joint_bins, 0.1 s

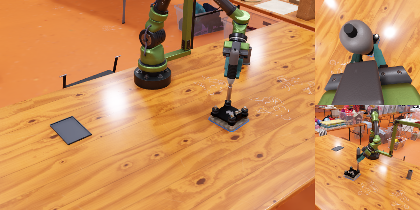R joints -18 15 21 116 -74 75 100, 375 103 165, 40 -50 -77, -79 -62 0, 33. Camera 1199 -852 815, -68 50 -54, 59 81 1

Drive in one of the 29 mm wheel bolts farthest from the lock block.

128 129 128 128 128 127 129 0
